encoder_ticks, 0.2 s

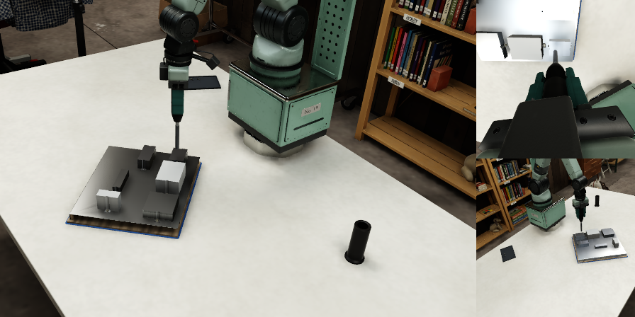R joints -6 20 -3 131 3 28 34, 350 -14 981, 1 0 -100, -55 -83 0, 33. Camera 1040 1033 1687, -54 -62 -57, -78 62 7
1985,2277,2008,3541,2081,2370,2431,33

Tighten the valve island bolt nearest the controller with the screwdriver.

1922,2295,1964,3510,2112,2386,2600,0
